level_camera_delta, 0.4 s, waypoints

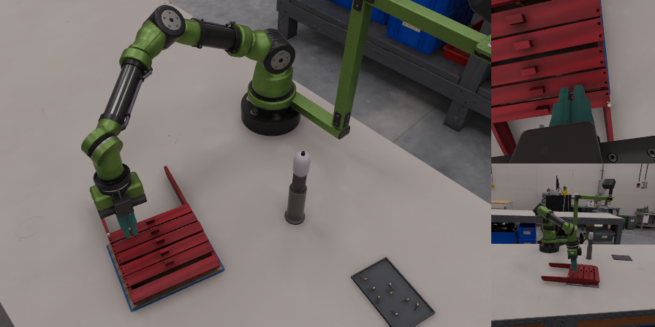R -247 832 595, 7 99 -12, -89 0 -46, 5. Camera 910, 0 73 68, 100 0 0

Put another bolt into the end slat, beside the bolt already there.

R468496494500500500496
